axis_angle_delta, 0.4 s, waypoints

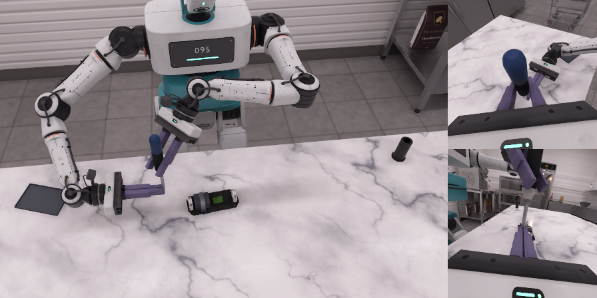R 455 -178 838, 1 100 -7, 100 -1 0, 1. L 465 -180 956, 45 -55 -70, -77 -63 0, 30. Base. Camera 1164 -101 1821, -65 11 -76, 16 99 0

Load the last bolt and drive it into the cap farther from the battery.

right position: 0.0 0.0 0.0; rotation: -0.37 0.08 0.92 0.1; gripper: 4.2
left position: -0.1 0.0 -0.1; rotation: 0.47 0.86 -0.20 0.4; gripper: 0.0
base: 0.0 0.0 0.0
